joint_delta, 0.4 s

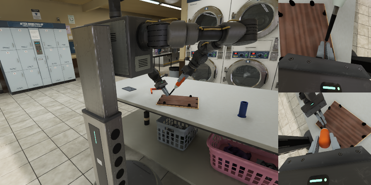R joints 90 51 -106 116 -44 10 -99, 462 -184 212, -1 58 -81, 96 -23 -17, 34. L joints 77 12 -119 93 -18 -4 -106, 462 -73 78, 0 -66 -75, -100 0 0, 6. Torso joints 788. Base. Camera -520 -654 492, 70 63 -32, 66 -75 -5

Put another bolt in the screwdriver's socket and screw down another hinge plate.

R557446510546419465657490 L529560511547460510572502 B500500500
